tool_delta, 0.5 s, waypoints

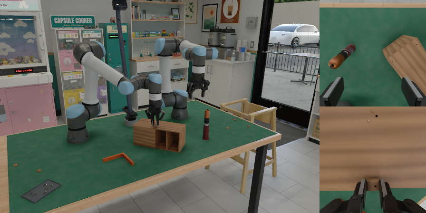R -26 585 1439, 0 100 0, 93 0 -36, 20. L 231 432 1485, 0 100 -1, -86 -1 -51, 85. Camera 758, 0 32 95, 100 0 0

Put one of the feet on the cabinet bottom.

R499501506500500500494
